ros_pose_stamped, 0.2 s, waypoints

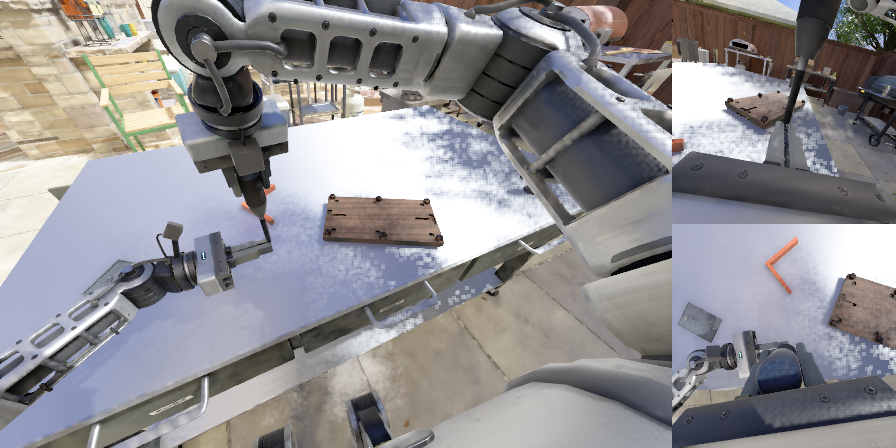R 441 15 254, 34 7 -94, 20 -98 0, 34. L 439 25 106, 17 -98 -6, -99 -17 0, 3. Base. Head -18 45. Camera 118 -24 461, 67 -21 -71, -30 -95 0
right_pose: {position: {x: 0.4413, y: 0.0150, z: 0.2544}, orientation: {x: -0.979, y: -0.099, z: -0.176, w: 0.019}}
right_gripper: {position: 0.0342}
left_pose: {position: {x: 0.4386, y: 0.0249, z: 0.1061}, orientation: {x: 0.556, y: -0.472, z: 0.523, w: 0.441}}
left_gripper: {position: 0.0029}
base: {forward: 0.0000, left: 0.0000, turn_left: 0.000}
head: {pan: -0.306, tilt: 0.784}

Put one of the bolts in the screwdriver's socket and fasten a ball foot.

right_pose: {position: {x: 0.4405, y: 0.0154, z: 0.2516}, orientation: {x: -0.980, y: -0.097, z: -0.170, w: 0.018}}
right_gripper: {position: 0.0242}
left_pose: {position: {x: 0.4388, y: 0.0245, z: 0.1075}, orientation: {x: 0.557, y: -0.468, z: 0.526, w: 0.440}}
left_gripper: {position: 0.0047}
base: {forward: 0.0000, left: 0.0000, turn_left: -0.001}
head: {pan: -0.298, tilt: 0.784}
